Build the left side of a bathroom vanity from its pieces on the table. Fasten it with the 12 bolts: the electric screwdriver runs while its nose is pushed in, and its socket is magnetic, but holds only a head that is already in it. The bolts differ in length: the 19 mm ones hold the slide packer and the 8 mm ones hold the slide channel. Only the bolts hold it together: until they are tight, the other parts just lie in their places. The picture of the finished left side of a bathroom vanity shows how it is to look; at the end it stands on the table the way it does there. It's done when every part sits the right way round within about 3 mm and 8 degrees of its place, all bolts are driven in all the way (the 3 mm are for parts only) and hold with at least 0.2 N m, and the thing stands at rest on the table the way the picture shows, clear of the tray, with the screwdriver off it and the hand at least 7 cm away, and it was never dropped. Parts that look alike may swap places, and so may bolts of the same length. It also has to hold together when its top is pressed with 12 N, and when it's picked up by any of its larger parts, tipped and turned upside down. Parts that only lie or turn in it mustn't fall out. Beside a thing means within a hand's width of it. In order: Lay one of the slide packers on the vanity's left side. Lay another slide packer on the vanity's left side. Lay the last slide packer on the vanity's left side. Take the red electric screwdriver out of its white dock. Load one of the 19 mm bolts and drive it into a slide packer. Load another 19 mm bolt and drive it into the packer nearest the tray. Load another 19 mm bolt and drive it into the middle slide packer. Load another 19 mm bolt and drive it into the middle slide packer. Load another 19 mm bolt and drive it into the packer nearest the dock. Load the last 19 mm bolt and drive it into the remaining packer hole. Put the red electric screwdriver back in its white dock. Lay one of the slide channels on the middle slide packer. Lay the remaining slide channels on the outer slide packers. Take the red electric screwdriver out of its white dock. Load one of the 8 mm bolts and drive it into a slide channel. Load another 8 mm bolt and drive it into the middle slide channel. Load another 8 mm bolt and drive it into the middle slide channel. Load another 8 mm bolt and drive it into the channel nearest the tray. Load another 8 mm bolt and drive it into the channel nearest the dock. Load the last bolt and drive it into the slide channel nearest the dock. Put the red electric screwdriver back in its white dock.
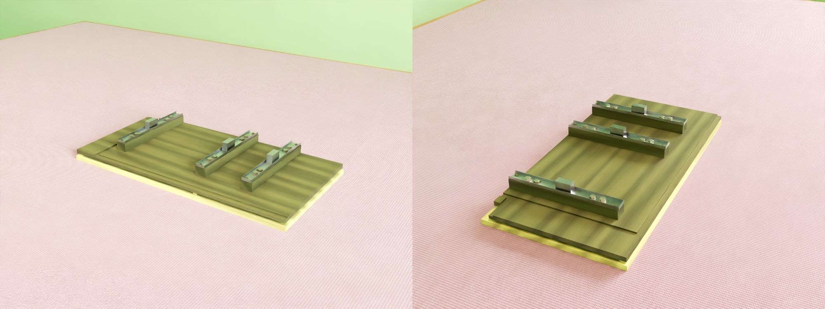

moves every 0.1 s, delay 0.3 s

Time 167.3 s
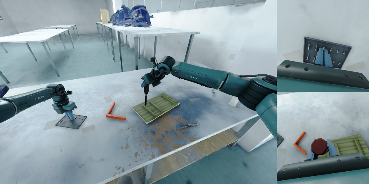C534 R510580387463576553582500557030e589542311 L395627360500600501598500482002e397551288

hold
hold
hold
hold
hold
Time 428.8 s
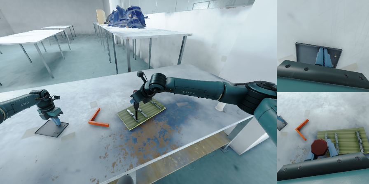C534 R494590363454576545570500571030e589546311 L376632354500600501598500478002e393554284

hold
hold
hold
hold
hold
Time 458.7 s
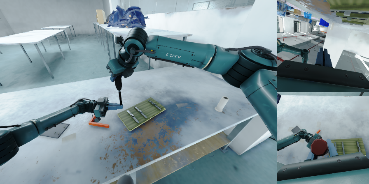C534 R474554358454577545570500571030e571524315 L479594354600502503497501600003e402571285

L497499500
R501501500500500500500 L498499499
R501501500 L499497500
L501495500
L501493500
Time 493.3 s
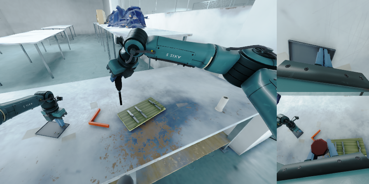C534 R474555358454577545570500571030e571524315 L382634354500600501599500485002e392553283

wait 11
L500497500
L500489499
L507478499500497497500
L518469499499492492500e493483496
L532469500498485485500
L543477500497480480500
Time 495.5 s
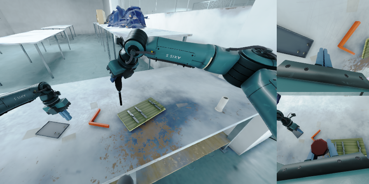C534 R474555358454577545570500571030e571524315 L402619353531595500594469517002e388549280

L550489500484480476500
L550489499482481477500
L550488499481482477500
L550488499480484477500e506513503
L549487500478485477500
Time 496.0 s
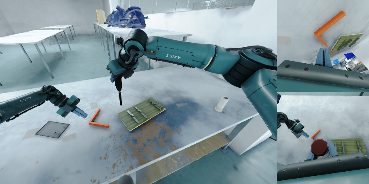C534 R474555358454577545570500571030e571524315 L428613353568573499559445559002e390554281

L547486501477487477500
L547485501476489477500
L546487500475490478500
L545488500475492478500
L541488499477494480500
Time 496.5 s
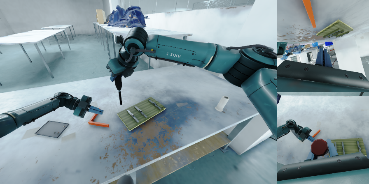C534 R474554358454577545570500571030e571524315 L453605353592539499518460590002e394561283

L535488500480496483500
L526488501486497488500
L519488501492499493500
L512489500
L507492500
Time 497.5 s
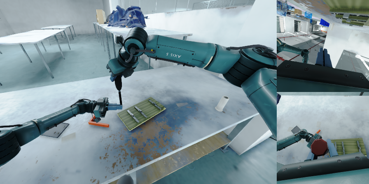C534 R474554358454577545570500571030e571524315 L479595354600501502498501600002e403571285

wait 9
L500499500500499500509
L501499500
L501499499
L502498499500500500509
L501497499
L500496500
L500495500
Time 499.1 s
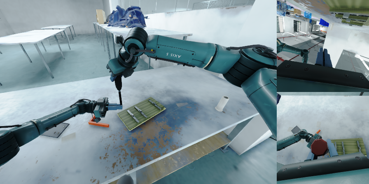C534 R474554358454577545570500571030e571524315 L479595354600501502498501600002e402571285

L500494501
L500495501500501499509
L499497500
L498501500
L497501500
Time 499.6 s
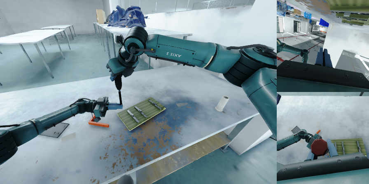C534 R474553358454577545570500571030e571523315 L479593354600502503497501600003e401570285

L496500500
hold
L498499500
L500498500
L501496501
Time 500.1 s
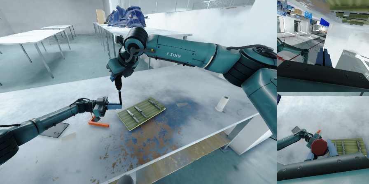C534 R474554358454577545570500571030e571524315 L478593354600501502498501600003e402570285

L501493500
L501492500
L500493500
L500496500
L500499500
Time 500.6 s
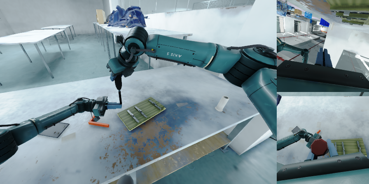C534 R474553358454576545570500571030e571523314 L478593354600501502498501600003e401570285

L500502500
L500502500
hold
hold
L500499500
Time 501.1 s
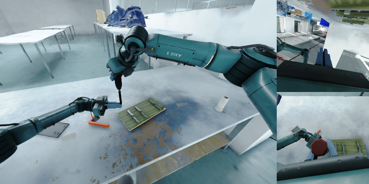C534 R474553358454576545570500571030e571523315 L478592354600501502498501600003e401570285

hold
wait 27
L500499500500500500515
L500500500500500500507
L500501500
L500502499
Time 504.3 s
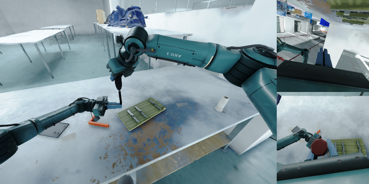C534 R474554358454577545570500571030e571523315 L478593354600501502498501600003e401570285

R500500500 L499502499
R503503504 L492502499
R506508510 L483504499501500501500
R514516520 L470508498507502505500
R518522528 L460513495513504511500
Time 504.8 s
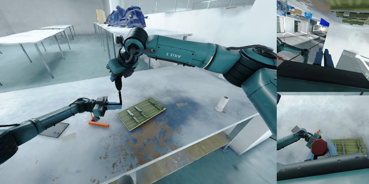C534 R474554358454577545570500571030e571524315 L478593354600501502498501600009e401570285

R522526533 L453518492520506518500
R522529534 L449520489526508523500
R522530535 L446521488529512525500
R522530535 L444520490528514526500e483476492
R521527532 L443519491526516527500
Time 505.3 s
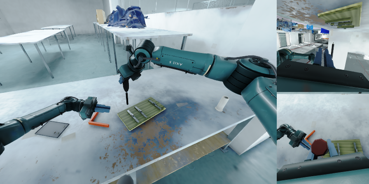C534 R482565371454577545570500571030e575530315 L459599351598520498506479598009e396567282

R519525527 L443517490525517527500
R514522519 L444517489524519526500
R509518512 L444517490522520527500
R504514506 L444518490519521527500
R501513502 L443518490516522527500
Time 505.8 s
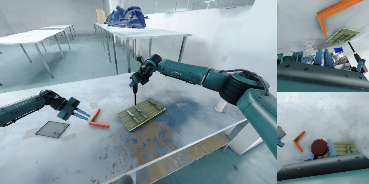C534 R493581388454577545570500571030e576540315 L430610346576565495548449571009e387556277

R500509500 L442518491514523528500
R499505499 L443516491512524528500
R500502499 L447514492509522526500e493489491
L454512492506519523500
L464514494504515518500
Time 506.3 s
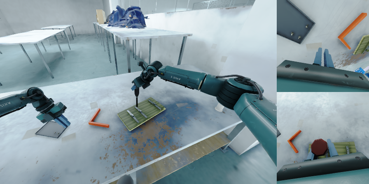C534 R494588390454577545570500571030e576545315 L401619340534594497590468528009e380549270

L474518495502511513500
L485517498501506507500
L494514499
L499508500500500501500
hold
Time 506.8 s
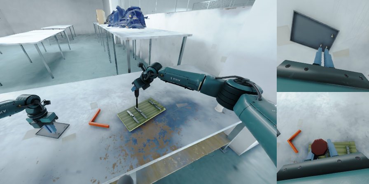C534 R494589390454577545570500571030e576545315 L381628337501600500600499499009e377548266

L501500500
hold
hold
L500500500
hold
hold
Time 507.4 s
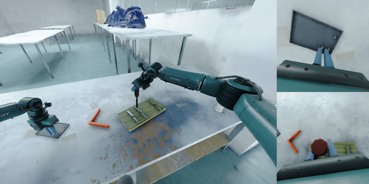C534 R494589390454577545570500571030e576545315 L380631337500600500600500498009e378549267

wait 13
R500500499 L500502500500504500500
R499500499 L499504500500508500500
R499501499 L499505500500508500500
R499502499 L499505500500506500500
R500503499 L499505500
R500502500 L499504500
R499501501 L500502500
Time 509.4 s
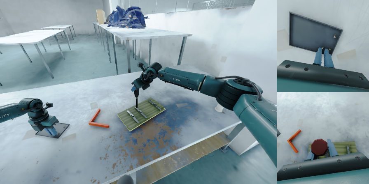C534 R494590390454577545570500571030e576545315 L380632337500600500600500490009e378550267

hold
hold
R501500498
R501500499
R502500500
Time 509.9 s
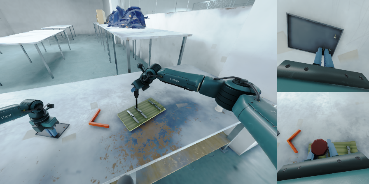C534 R494591390455577545570500571030e575546315 L380634337500600500599500488009e379550268

hold
R500500500
hold
hold
hold
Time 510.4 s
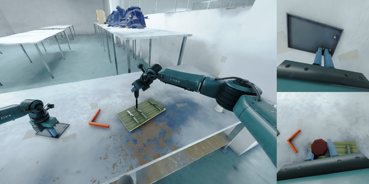C534 R494591390454577545570500571030e576546315 L380634337500600500599500488009e379550268

hold
hold
hold
hold
hold
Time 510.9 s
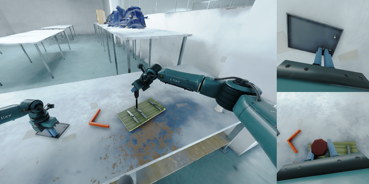C534 R494591390454577545570500571030e576546315 L380634337500600500599500488009e379550268

hold
hold
hold
hold
hold
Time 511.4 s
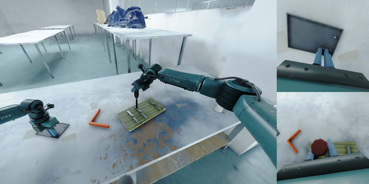C534 R494591390454577545570500571030e576546315 L380634337500600500599500488009e379550268

hold
hold
hold
hold
hold
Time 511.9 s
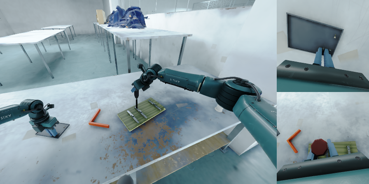C534 R494591390454577545570500571030e576546315 L380634337500600500599500488009e379550268

hold
hold
R500502500 L500501499
R500504500 L499501498
R500506500 L499502497
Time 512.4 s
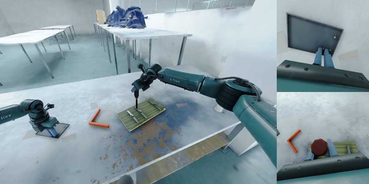C534 R494591390454577545570500571030e576546315 L380634337500600500599500488009e379550268

R500508500
L500502500
hold
R500506500
L500502500500500500491
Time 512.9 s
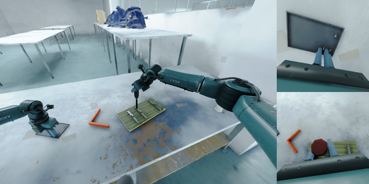C534 R494592390454577545570500571030e576547316 L380634337500600501599500488009e378551267

hold
hold
hold
hold
hold
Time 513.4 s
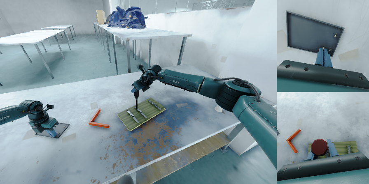C534 R494592390454577545570500571030e576547316 L380634337500600501599500488002e378551267

hold
R499506500
hold
R499506500
hold
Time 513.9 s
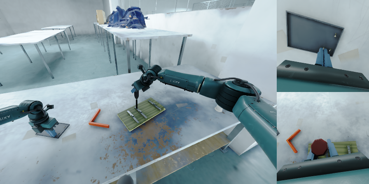C534 R494592390454577545570500571030e576547316 L380634337500600501599500488002e378551267

R500506500
hold
R500506500
hold
hold
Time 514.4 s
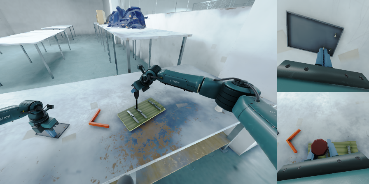C534 R494592390455577545570500571030e576547316 L380634337500600501599500488002e378551267

hold
hold
R500506500
hold
R500506500
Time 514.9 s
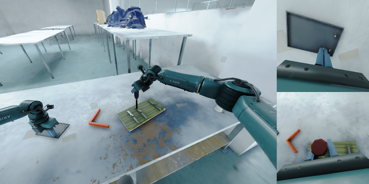C534 R494592390454577545570500571030e576547316 L380634337500600501599500488002e378551267

hold
hold
hold
hold
hold
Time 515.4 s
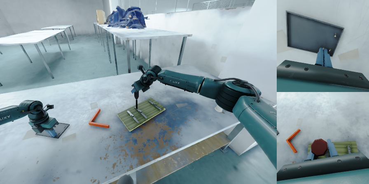C534 R494593390454576545570500571030e576547316 L380634337500600501599500488002e378551267

R499506500
hold
hold
hold
hold
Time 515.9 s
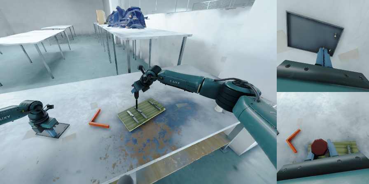C534 R494593390454576545570500571030e576547316 L380634337500600501599500488002e378551267

hold
hold
hold
hold
hold
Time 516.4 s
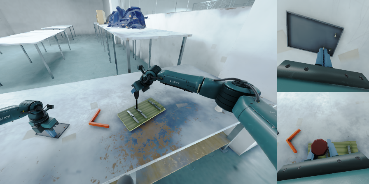C534 R494593390454577545570500571030e576547316 L380634337500600501599500488002e378551267

hold
hold
hold
hold
hold
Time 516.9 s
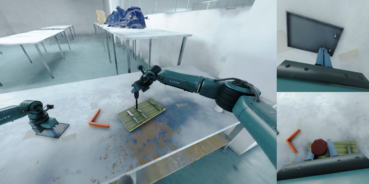C534 R494593390455577545570500571030e576547316 L380634337500600501599500488002e378551267

hold
R500504499 L499499501
R501501498501500501500 L499492501
R505499494505500504500 L504482501501502498500
R510499488510500508500 L514472502503506495500
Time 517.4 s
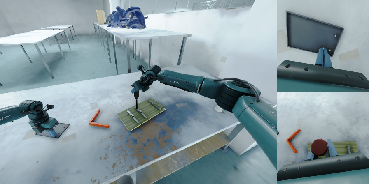C534 R494593390455577545570500571030e576547316 L380634337500600501599500488002e378551267

R514500482514500511500 L526469504505511491500
R515502480515500512500 L540475507507518486500
R514504480515500511500 L549483508510522481500
R513506480515500511500 L553488508512522480500
R512505481513499510500 L552489508513521479500
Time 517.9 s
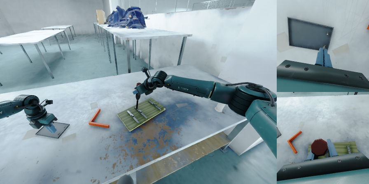C534 R498591385448565555571497571030e588550311 L385624337507600505598494479002e376547264

R509502486508499507500 L553489508514520479500
R505497492 L555490508515518479500e501510500
R503491495e505492500 L555490507517515479500
R502486497498500498500 L553489507518513479500
R500482497 L552487508519512479500
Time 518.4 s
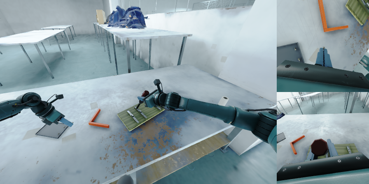C534 R504593376438539568572493569030e602565299 L412617342544588516576472441002e375550261

R495479496497500498500 L552487508520510479500
R486473495494500496500 L552486509521506479500
R476465493491500493500e481465521 L552486509521502480500
R471462490489500491500 L551486509521500480500
R469460489488500491500 L549486509521497481500
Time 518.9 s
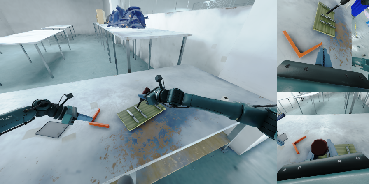C534 R505586373439542567572494570030e604558300 L439610346577559526549473417002e377558262

R467460489487500491500 L546487509520494483500
R467461489488500491500 L541488509518492486500
R469464489489500492500 L534488508514492489500
R473471488491500494500e464471508 L526488506510494492500
R477480486493500496500 L517489505506497496500
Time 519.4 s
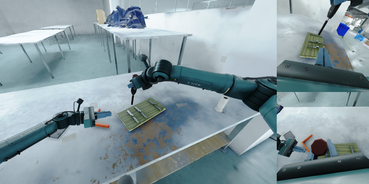C534 R490567369447563556571497570030e589540311 L465603351589517542544491411002e385577261

R482490485496500497500 L511490505
R487497487 L507493504
R492502490 L504496502500500500500
R496503493 L502499501
R497501495
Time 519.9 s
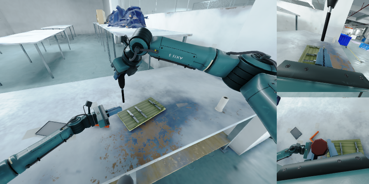C534 R477554362454576545571500571030e572527315 L478597355586499551551499414002e393588261

R499500498 L500500500
hold
hold
hold
hold
